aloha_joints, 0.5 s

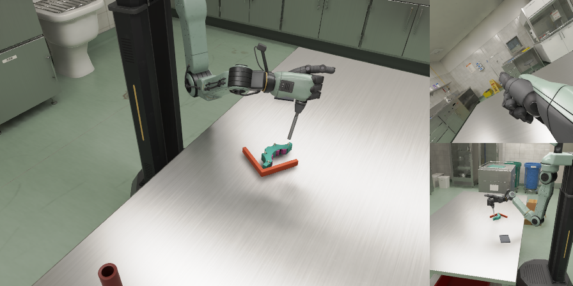R joints 39 2 123 67 -75 25, 567 -69 976, 43 86 -29, 90 -42 10, 0, tips 67 119 93, 29 47 83, 6 43 81, -15 46 86. Torso joints 539. Base. Camera 694 -1130 1542, -33 71 -63, 91 41 -1
[0.673, 0.032, 2.144, 1.169, -1.315, 0.433, 0.00, 0.067, 0.119, 0.093, 0.029, 0.047, 0.083, 0.006, 0.043, 0.081, -0.015, 0.046, 0.086, 0.539, 0.000, 0.000, 0.000]

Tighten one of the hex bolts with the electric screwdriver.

[0.657, 0.023, 2.144, 1.160, -1.309, 0.416, 0.00, 0.067, 0.119, 0.093, 0.029, 0.048, 0.079, 0.006, 0.044, 0.076, -0.015, 0.047, 0.082, 0.539, 0.000, 0.000, 0.000]
